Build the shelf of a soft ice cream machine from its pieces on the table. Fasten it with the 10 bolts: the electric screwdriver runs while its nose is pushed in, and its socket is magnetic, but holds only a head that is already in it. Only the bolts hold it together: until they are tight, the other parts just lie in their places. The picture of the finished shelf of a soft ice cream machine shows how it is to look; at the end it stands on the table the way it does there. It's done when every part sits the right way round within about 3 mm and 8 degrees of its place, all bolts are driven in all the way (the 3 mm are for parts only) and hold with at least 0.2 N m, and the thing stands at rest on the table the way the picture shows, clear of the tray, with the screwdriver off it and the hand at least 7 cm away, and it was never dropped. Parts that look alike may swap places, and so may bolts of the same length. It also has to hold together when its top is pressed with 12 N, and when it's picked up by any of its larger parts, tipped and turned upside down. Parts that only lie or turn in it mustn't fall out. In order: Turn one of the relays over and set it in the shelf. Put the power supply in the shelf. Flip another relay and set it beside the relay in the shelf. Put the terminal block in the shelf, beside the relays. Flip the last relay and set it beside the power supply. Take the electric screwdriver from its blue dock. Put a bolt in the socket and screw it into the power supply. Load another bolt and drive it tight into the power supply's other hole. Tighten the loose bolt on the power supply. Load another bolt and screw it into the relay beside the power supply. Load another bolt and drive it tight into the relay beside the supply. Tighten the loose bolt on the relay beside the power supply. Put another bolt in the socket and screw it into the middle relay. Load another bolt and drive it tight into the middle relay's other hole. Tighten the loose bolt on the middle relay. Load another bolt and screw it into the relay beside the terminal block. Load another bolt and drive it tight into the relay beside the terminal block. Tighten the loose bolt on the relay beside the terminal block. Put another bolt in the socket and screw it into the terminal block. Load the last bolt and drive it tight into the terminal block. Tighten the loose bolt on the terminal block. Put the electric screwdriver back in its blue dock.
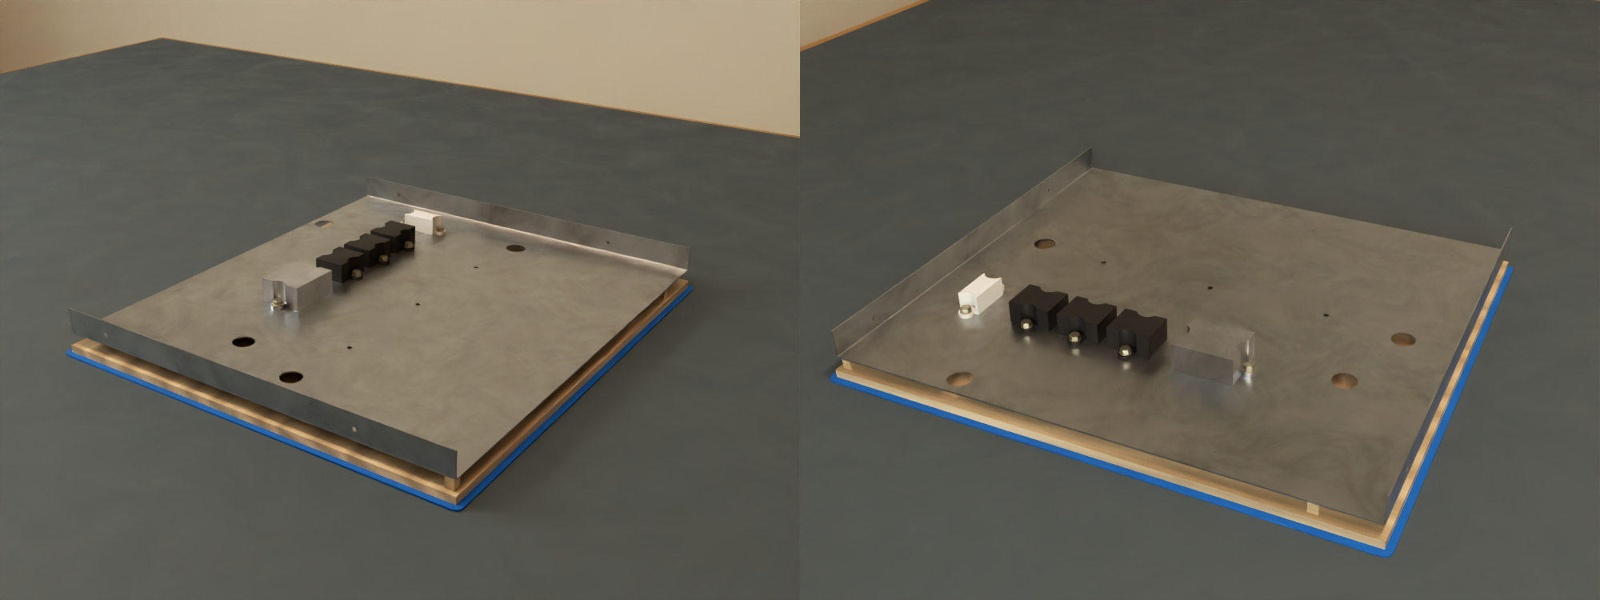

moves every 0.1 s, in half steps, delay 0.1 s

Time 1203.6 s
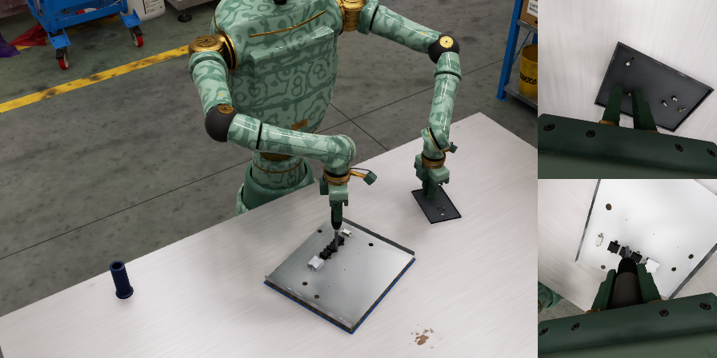C540 R529806576501600501500501400029e459736589 L604843633500600500542500409017e617752694

L500488502500452500500
L498494504500436500497
L498496502500428500508
L498496502500426500497
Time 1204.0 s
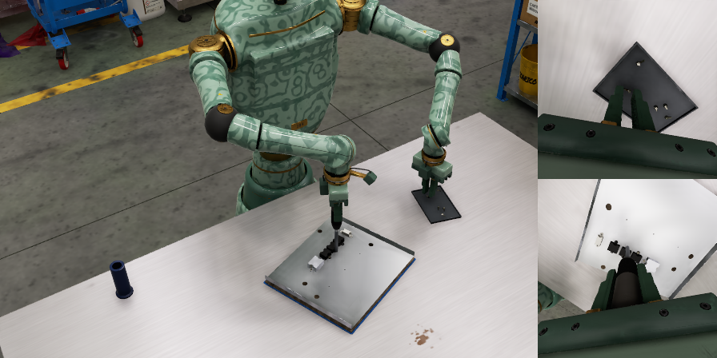C540 R529806576501600501500501400029e459736589 L604841633500600500573500432014e618751695

L498496502500428500500
L498496504500428500500
L498496504500428500500
L498498504500426500500
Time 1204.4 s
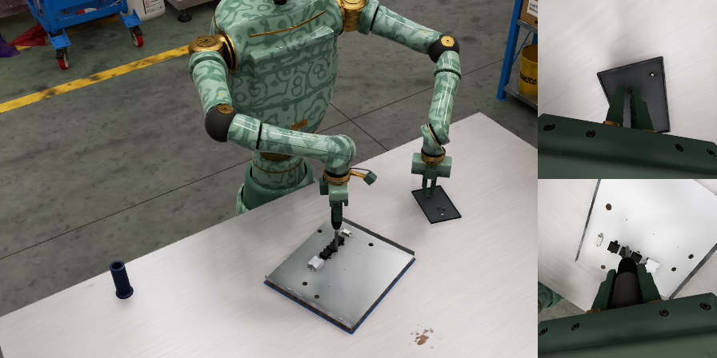C540 R529806576501600501500501400029e459736589 L603840633500600500598500482011e618753697

L498498504500426500500
L498498502500428500503
L498498502500428500500
L498498502500436500497
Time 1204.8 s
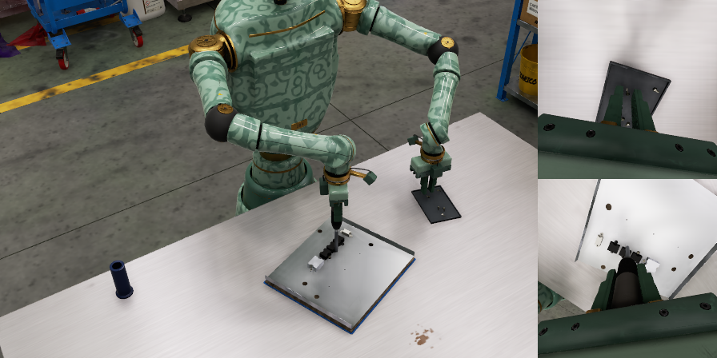C540 R529806576501600501500501400029e459736589 L603840634500600500593500537014e618756699

L498498502500454500500
L498498502500472500500
hold
hold
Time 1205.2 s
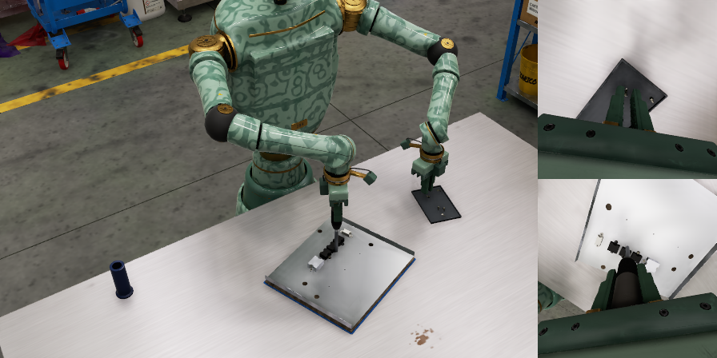C540 R529806576501600501500501400029e459736589 L602839634500600500577500563011e618757700

hold
L500498500500500500503
hold
L500500500500500500497
hold
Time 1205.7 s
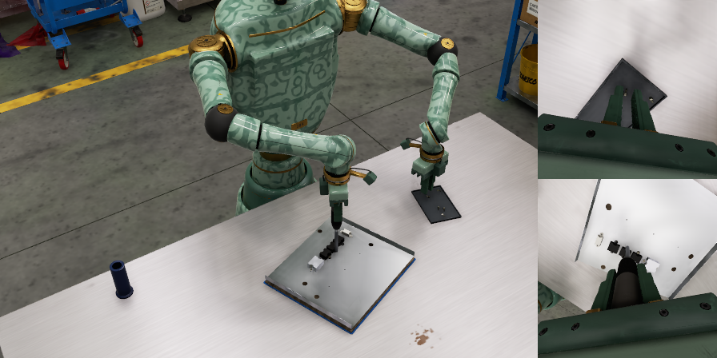C540 R529806576501600501500501400029e459736589 L602839634500600500577500563014e618757700

hold
hold
hold
hold
L498498500500500500503
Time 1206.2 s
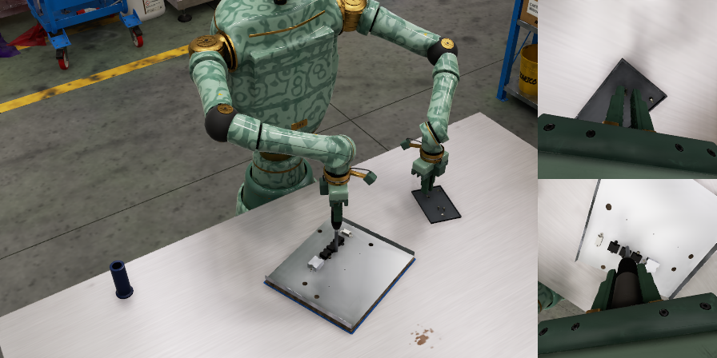C540 R529806576501600501500501400029e459736589 L602839634500600500577500563011e618758700

hold
L500500500500500500497
hold
hold
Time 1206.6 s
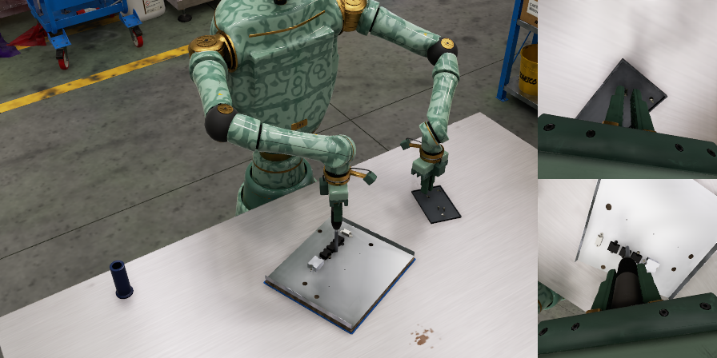C540 R529806576501600501500501400029e459736589 L602839634500600500577500563012e618757700

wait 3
L500498500500500500503
hold
L500500500500500500497
hold
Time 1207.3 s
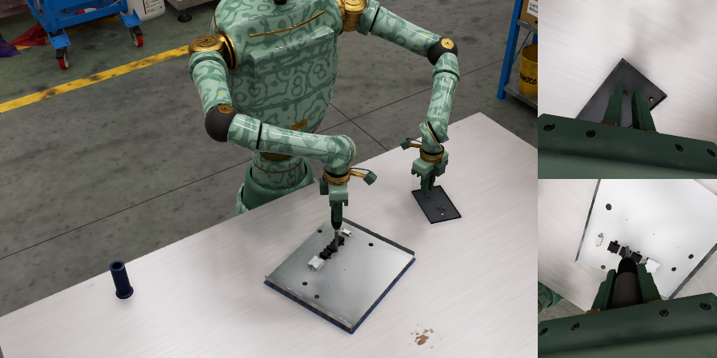C540 R529806576501600501500501400029e459736589 L602839634500600500577500563015e618757700

hold
hold
hold
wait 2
L500498500500500500503
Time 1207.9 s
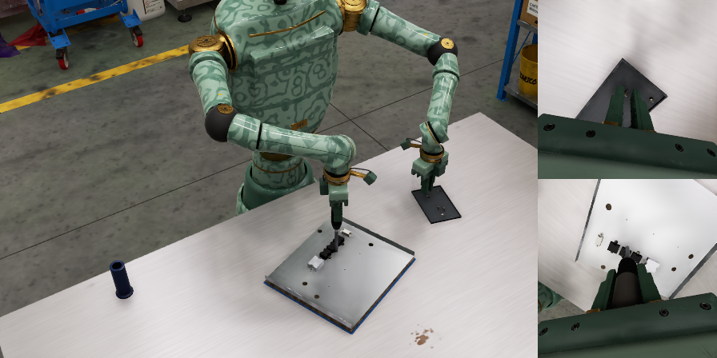C540 R529806576501600501500501400029e459736589 L602839634500600500577500563012e618758700

hold
L500500500500500500497
hold
hold
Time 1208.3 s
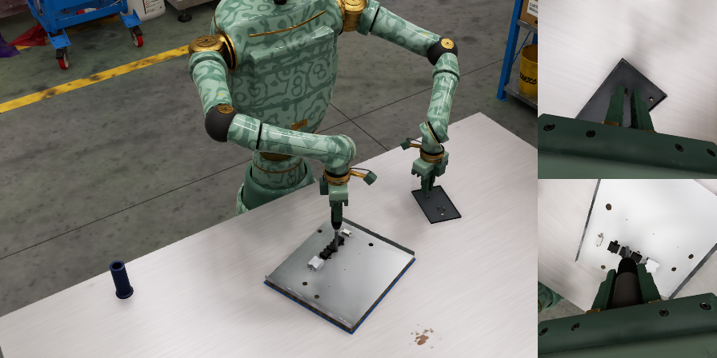C540 R529806576501600501500501400029e459736589 L602839634500600500577500563012e618757700

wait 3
L500498500500500500503
hold
L500500500500500500497
hold
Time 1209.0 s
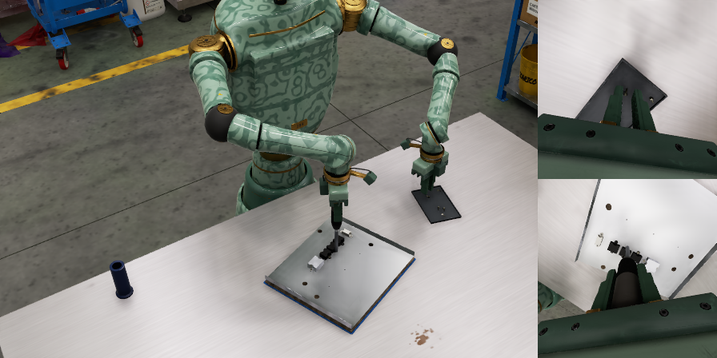C540 R529806576501600501500501400029e459736589 L602839634500600500577500563015e618757700

hold
hold
hold
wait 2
L500498500500500500503
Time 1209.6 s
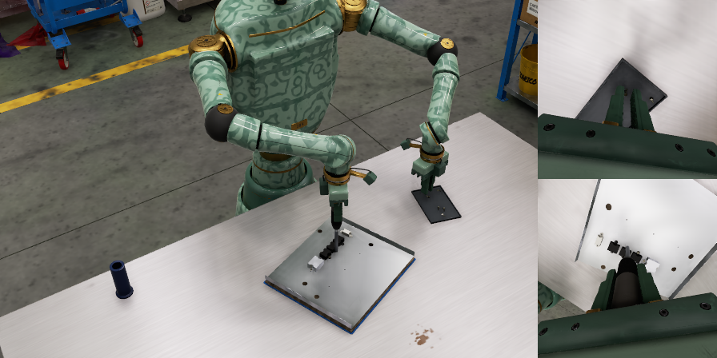C540 R529806576501600501500501400029e459736589 L602839634500600500577500563012e618758700

hold
L500500500500500500497
hold
hold
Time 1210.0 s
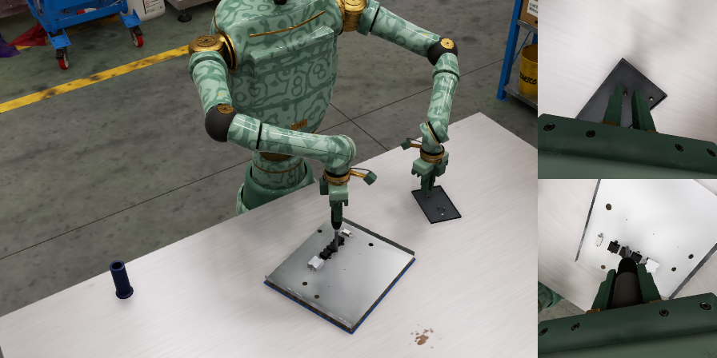C540 R529806576501600501500501400029e459736589 L602839634500600500577500563012e618758700

hold
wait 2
L498498500500500500503
L498498500500500500503
L500500500500500498497
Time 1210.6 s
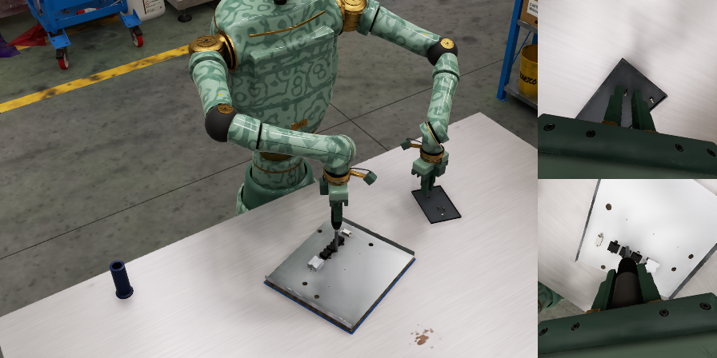C540 R529806576501600501500501400029e459736589 L602839634500600500577500563015e618758700

hold
hold
hold
hold
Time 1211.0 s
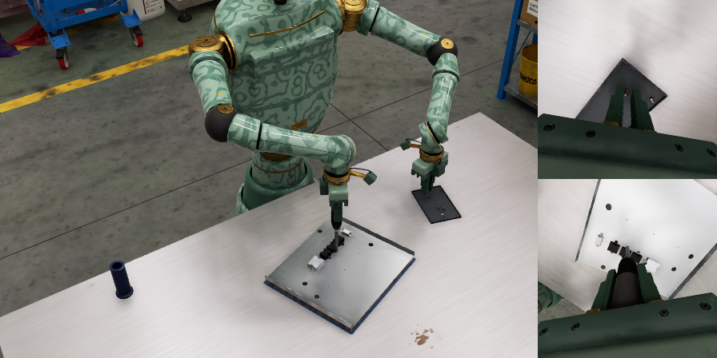C540 R529806576501600501500501400029e459736589 L602839634501600500577500563012e618758700

hold
L500498500500500500503
hold
L500500502500500500497
hold
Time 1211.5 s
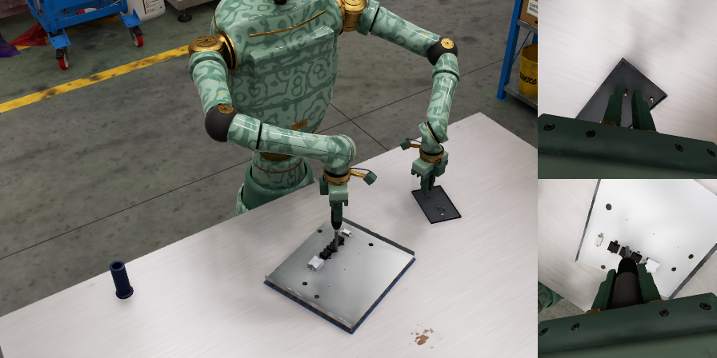C540 R529806576501600501500501400029e459736589 L602839634501600500577500563015e618757700

hold
hold
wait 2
L500498500500500500503
hold
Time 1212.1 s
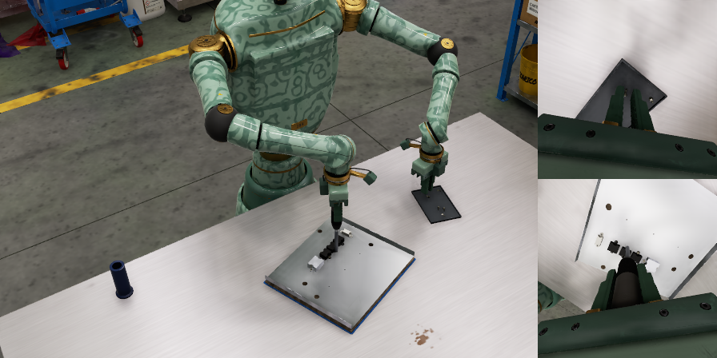C540 R529806576501600501500501400029e459736589 L602839634501600500577500563012e618757700

L500500500500500500497
hold
L498502500
L498508502500498502500
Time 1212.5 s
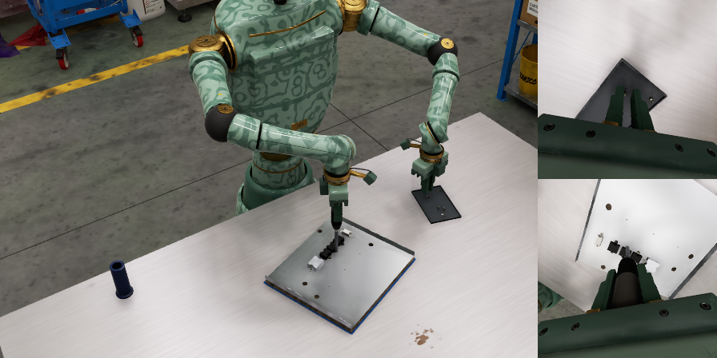C540 R529806576501600501500501400029e459736589 L602839634501600500577500563012e618757700

L498514502
L498514502500498500500
L498514502500498500503
L498512500
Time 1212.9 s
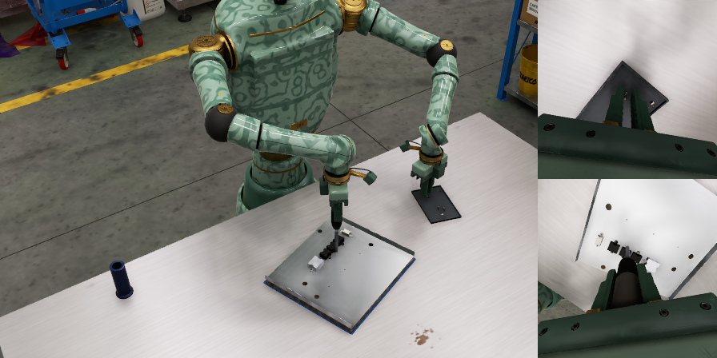C540 R529806576501600501500501400029e459736589 L602842635500600500577500564012e618759700

L500508500500500500495
L500506500
L498504500
L498502500500500500505
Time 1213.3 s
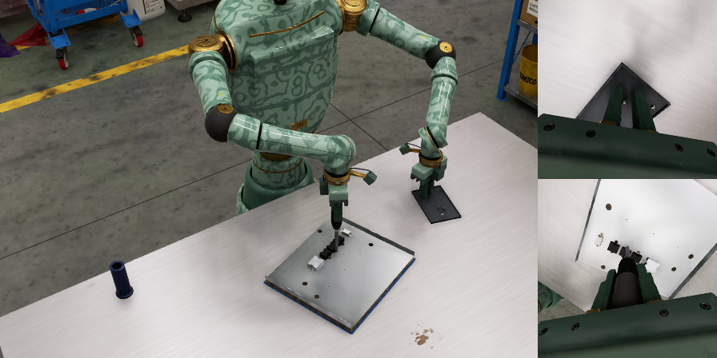C540 R529806576501600501500501400029e459736589 L602844635500600500576500565015e617760700

hold
hold
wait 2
L500500500500500500497
hold
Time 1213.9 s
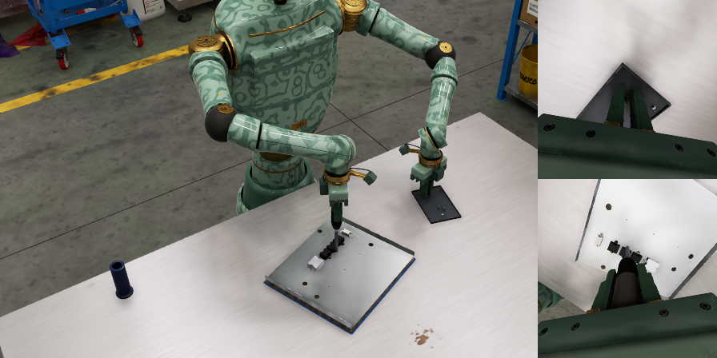C540 R529806576501600501500501400029e459736589 L602844635500600500576500565010e617760699

hold
hold
hold
hold
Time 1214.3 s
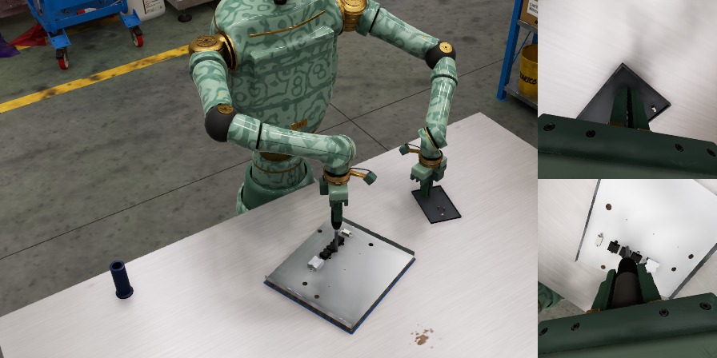C540 R529806576501600501500501400029e459736589 L602844635500600500576500565004e617760699

L498500500500500500495
hold
hold
hold
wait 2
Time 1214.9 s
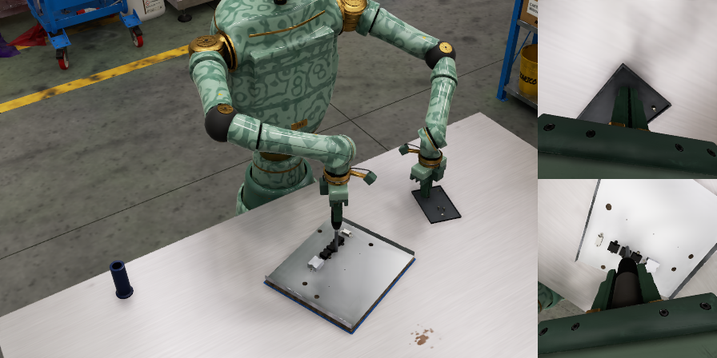C540 R529806576501600501500501400029e459736589 L602844635500600500576500565002e617760699

hold
hold
hold
hold
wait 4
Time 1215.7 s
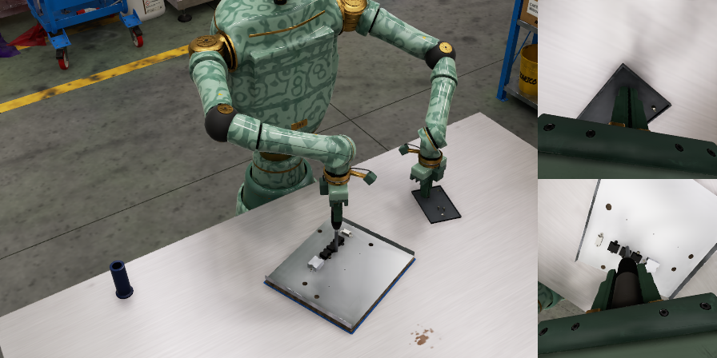C540 R529806576501600501500501400029e459736589 L602844635500600500576500565002e617760699

hold
hold
hold
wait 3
R500498500 L500496502
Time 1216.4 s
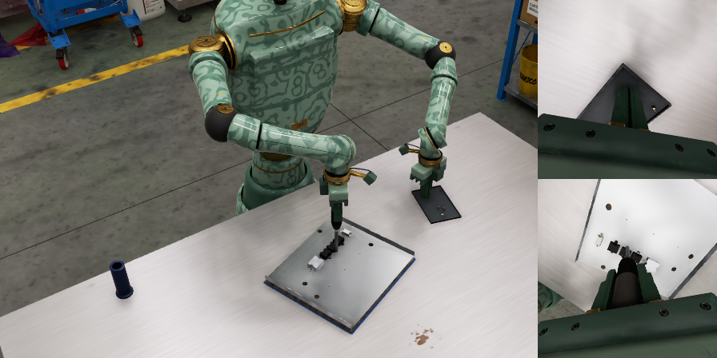C540 R529806576501600501500501400029e459736589 L602844635500600500576500565002e617760699

R500486500 L500484502e506484498
R502470502 L502474498498512504500
R508450507500500498500 L506472494491534511500
R525454520504500494500 L508478495485552517500
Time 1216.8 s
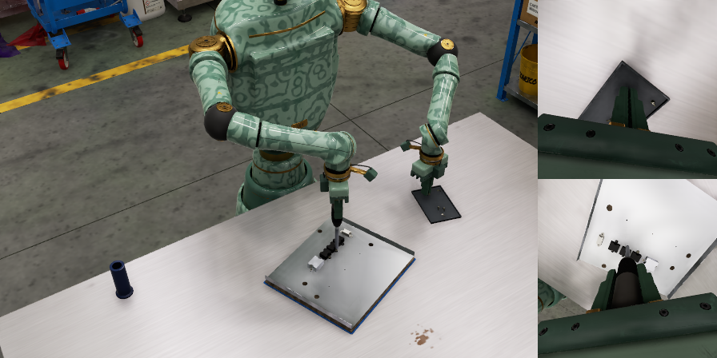C540 R530802576501600501500501400029e459734589 L602841634497600499581503559002e618758700

R556474538509500485500e520512505 L511486493481560519500
R579488551511500479500 L513494491479562519500
R583494556512500477500 L513496489475562516500
R583494556514500477500 L513498489471562514500
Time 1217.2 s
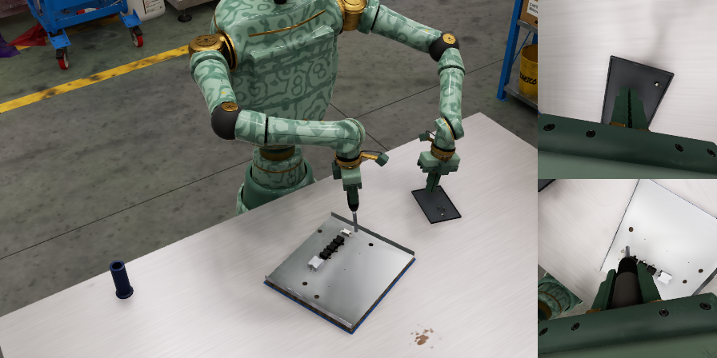C540 R543797585513599508500508400029e463735590 L604838632481598489597521516002e620756705

R583494556514500477500 L513498489469562514500
R585494556514500475500 L513496491467560512500
R586492558514502475500 L513496491463560510500
R588492560514502475500 L513496491459558507500
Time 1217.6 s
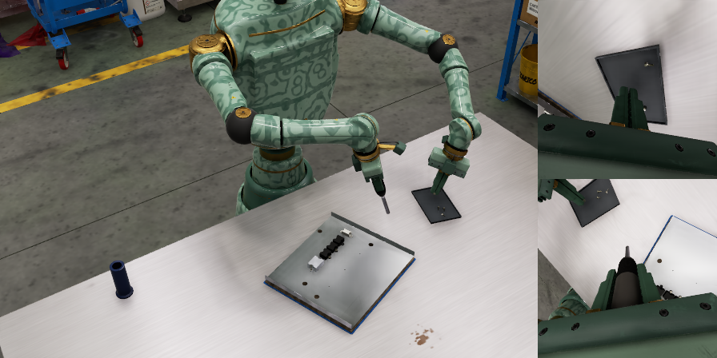C540 R561796597530594518502518402029e472741593 L607838630464591479590528465002e620758707

R588492558512500475500 L511496491457556507500
R583496556512500477500 L509492491456554505500
R575502551511500481500 L507490488454552503500
R561510542509500485500 L505486490460544503500
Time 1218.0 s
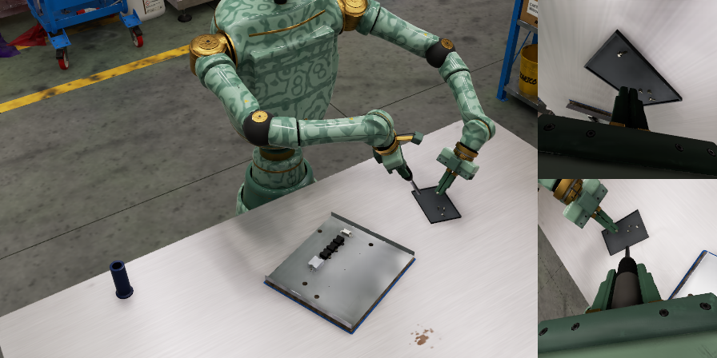C540 R580795609545585526506526404029e482748599 L610836627449580470565513425002e619762708

R540518527 L499482492474528502500
R519516511500500496500 L492484493488514499500
R506506504
L498498500498500500500
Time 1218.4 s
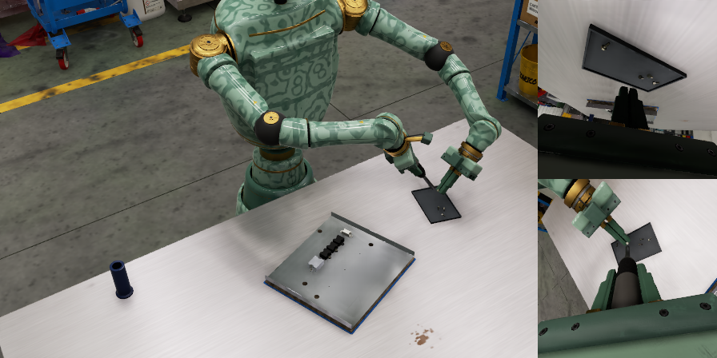C540 R588799613549582529507529405029e489752604 L609833625442574467550500413002e617764706

hold
hold
L498498502
hold
hold
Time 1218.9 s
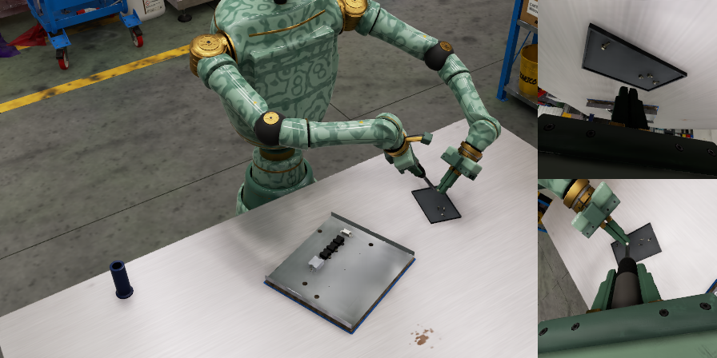C540 R588799613549582528507529404029e489752604 L609833625442574466550500414002e617764706

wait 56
L498498500
L492494497
L486490497500500502500
L486490497
L488490497
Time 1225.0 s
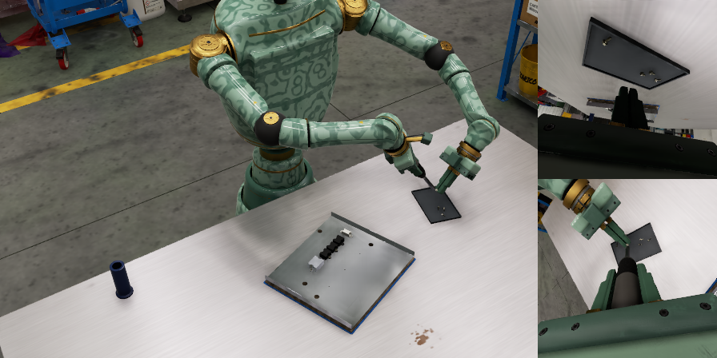C540 R588799613549582528507529404029e489752604 L608832625442574466550500414002e618764707

L494492500
L496496500
L498496500
L498496500
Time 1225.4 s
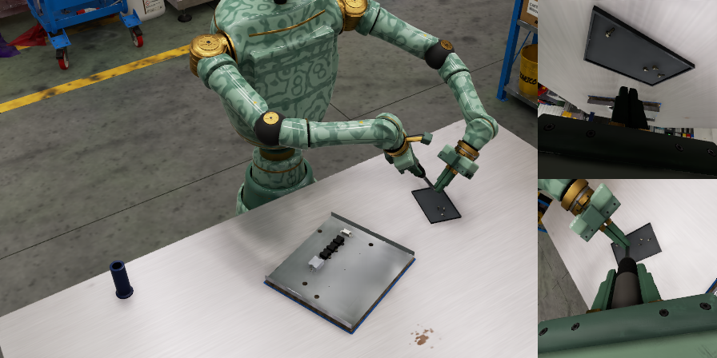C540 R588799613549582528507529404029e489752604 L606831624441574466550500414002e618763707

hold
L498496500
hold
hold
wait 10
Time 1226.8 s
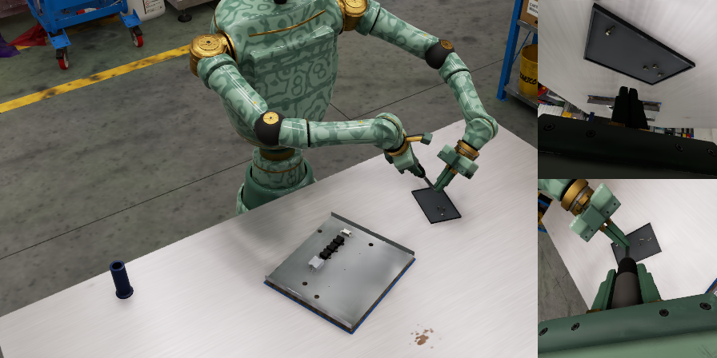C540 R588799613550582528507529404029e489752604 L606831624442574466550500414002e618763707

hold
R500500502
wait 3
L498496502
hold
L498496502
L498496500
L498496498
L496494498
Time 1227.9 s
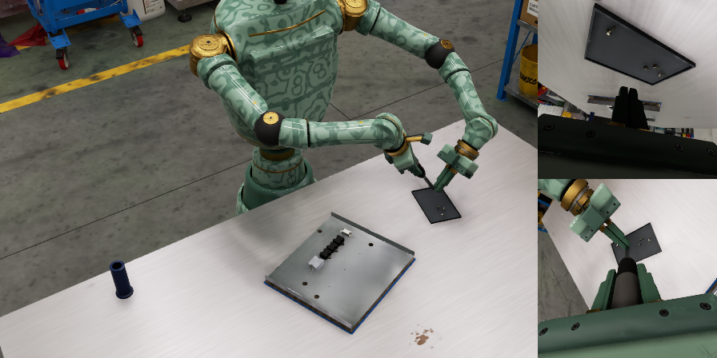C540 R588799613550582528507529404029e489752604 L606831624442574466550500414002e618763707

L496492498498500502500
L496490498
L494490498
L494490498
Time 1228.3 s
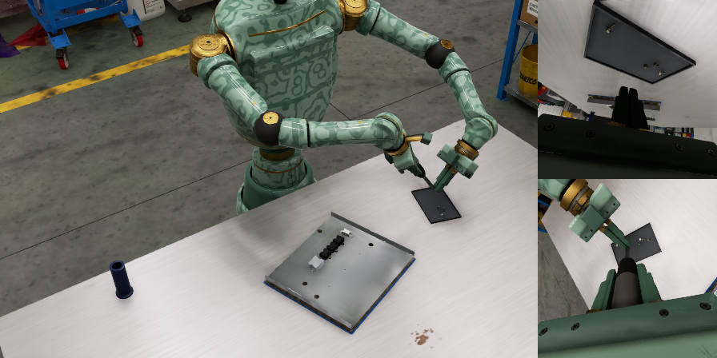C540 R588798613550582528507529404029e488752604 L606830624441574466550500414002e618763707

L496490498
hold
hold
L498496500
L498498502
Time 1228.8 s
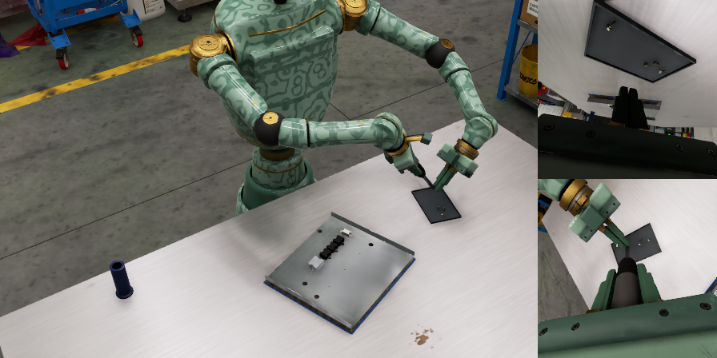C540 R588798613550582528507529404029e488752604 L606830624441574466550500414002e618763707

L500500502
hold
L500498500
hold
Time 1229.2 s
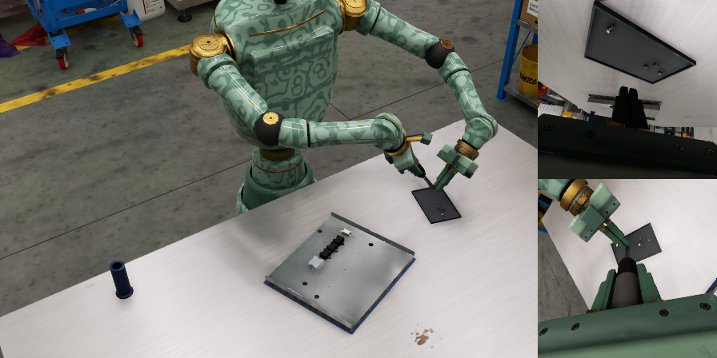C540 R588799613550582528507529404029e488752604 L606830624441573466550500413002e618763707

hold
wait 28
L498498502500500500514
L498498502500500500508
L500500502
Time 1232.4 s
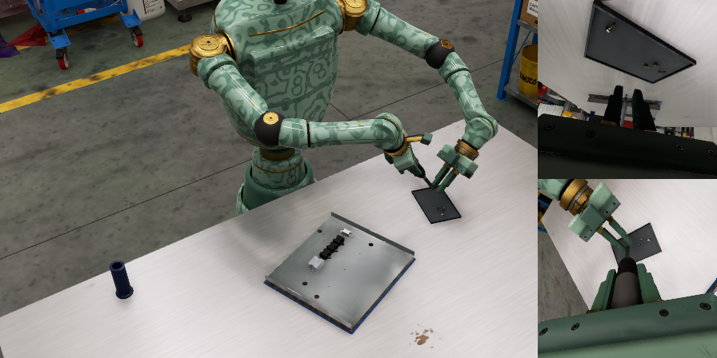C540 R588799614549582528507529404029e489752604 L606830624441573466550500413016e618763707

hold
R496490498 L502506502
R488482495 L508516507
R471476486498500504500 L512520501510492495506
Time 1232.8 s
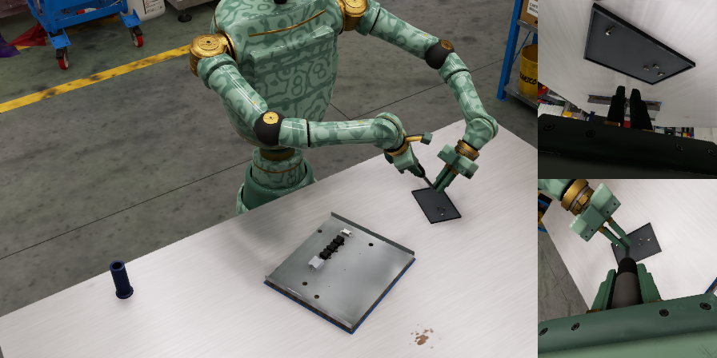C540 R587798613549582528507529404029e488752604 L606831624441573466550500413009e618763707

R448476474493500512500 L513516489529478484500
R426478463491500517500 L509510479542466475500
R415482458491500519500 L508502474546460471500
R409484456489500521500 L506496470544456467500
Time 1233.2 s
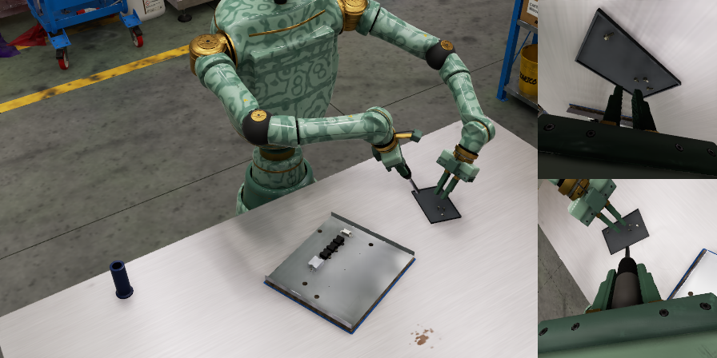C540 R577794608543587524505525403029e481747598 L609835622454585473563510423015e617761702

R409486452489500521500 L508494470540454465500
R409490450489500521500 L508498472535454462500
R409494452486500523500 L508504472531454462500
R409496454486500523500e455474483 L503512478522464469500
